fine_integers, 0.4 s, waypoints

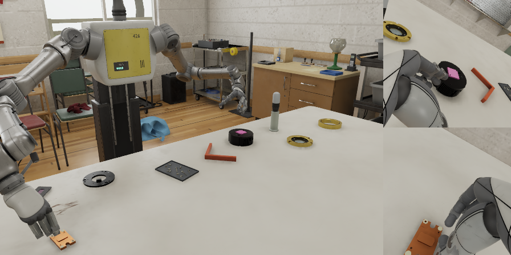R 714 -509 49, -5 24 -97, 98 21 0, 6, tips 17 35 122, 18 67 124, 7 46 80, -11 43 71. L 304 458 121, 12 -89 -43, -98 -18 11, 104, tips 9 10 133, 25 -112 135, 6 -113 135, -11 -113 131. Base. Camera 1488 -579 583, -78 52 -35, 56 83 -2
71424,-50931,4851,-18420,-22903,-2352,553,1710,3505,12236,1812,6712,12425,696,4643,8045,-1063,4348,7113,30384,45770,12106,17110,-13282,9743,10370,876,996,13308,2486,-11245,13485,648,-11261,13530,-1134,-11321,13130,0,0,0

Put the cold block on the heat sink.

70501,-48852,1032,-18522,-22818,-2362,573,1698,3526,12234,1790,6752,12415,690,4658,8071,-1063,4367,7102,30379,45770,12111,17115,-13287,9740,10370,877,991,13309,2491,-11245,13485,653,-11258,13531,-1134,-11320,13130,0,-6,1
